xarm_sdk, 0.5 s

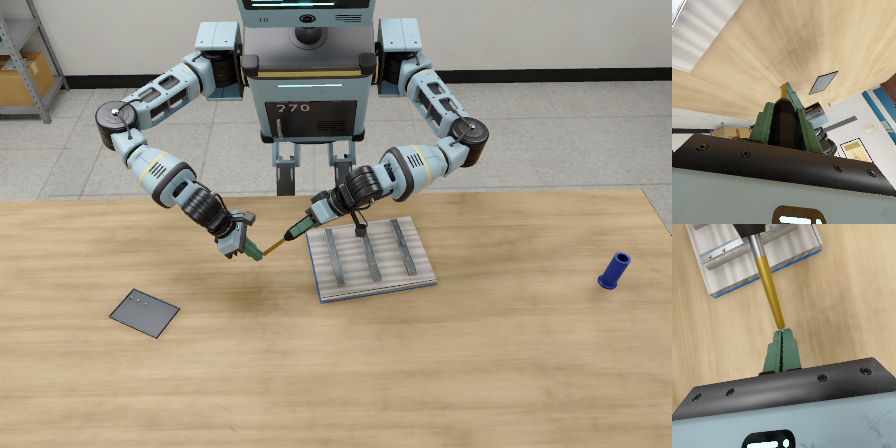R 524 -147 844, 0 53 -85, 100 0 0, 1. L 528 -32 939, -2 -72 -70, 72 -49 49, 29. Base. Camera 1385 19 1871, -68 3 -73, 4 100 0
right.set_servo_cartesian([524.2, -147.3, 843.5, -180.0, -31.7, 89.7])
right.set_gripper_position(8)
left.set_servo_cartesian([527.6, -31.7, 938.9, 145.1, 31.9, 35.5])
left.set_gripper_position(227)
base.move(0.0, 0.0, 0.0)

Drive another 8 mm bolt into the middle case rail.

right.set_servo_cartesian([524.2, -146.4, 845.5, -180.1, -32.1, 89.8])
right.set_gripper_position(3)
left.set_servo_cartesian([526.8, -30.2, 937.1, 166.3, 44.3, 69.7])
left.set_gripper_position(2)
base.move(0.0, 0.2, 0.0)
